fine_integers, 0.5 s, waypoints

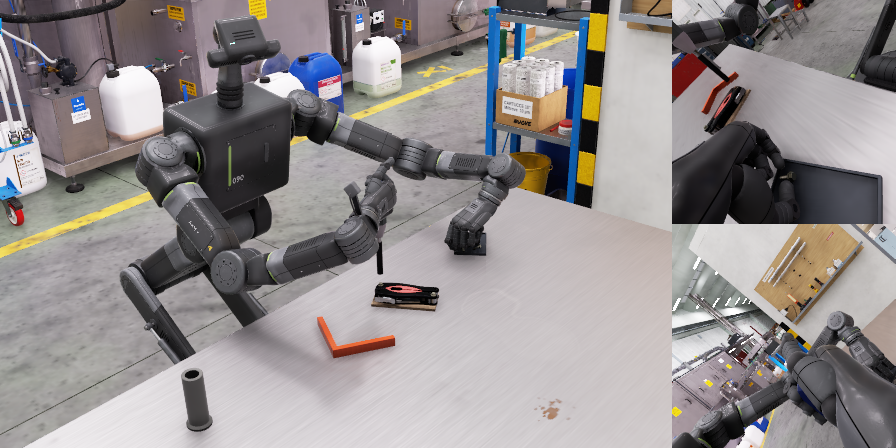R 465 30 272, -91 41 8, 42 90 15, 0, tips 55 100 78, 21 41 78, 5 39 78, -11 37 77, -29 50 79. L 539 298 5, -2 -7 -100, 25 96 -7, 6, tips 17 -32 106, 18 -63 108, 6 -43 74, -10 -41 66, -21 -39 60. Base. Camera 1614 -1186 973, -64 63 -44, 72 70 -5
46508,3021,27181,-2054,-14946,-4589,0,5453,9970,7785,2136,4101,7815,515,3870,7805,-1089,3739,7698,-2931,5039,7933,53935,29809,465,-4006,-31013,1072,635,1742,-3164,10631,1779,-6259,10761,612,-4339,7426,-1014,-4051,6592,-2131,-3905,5964,0,0,0

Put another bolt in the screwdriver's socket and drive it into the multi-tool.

46485,3026,27246,-2050,-15014,-4595,0,5509,9991,7779,2146,4207,7561,523,4052,7417,-1093,3802,7289,-2928,5026,7915,53951,29830,52,-4001,-31025,1075,639,1724,-3166,10634,1781,-6302,10781,606,-4344,7441,-1020,-4047,6597,-2102,-3910,5974,4,1,-1
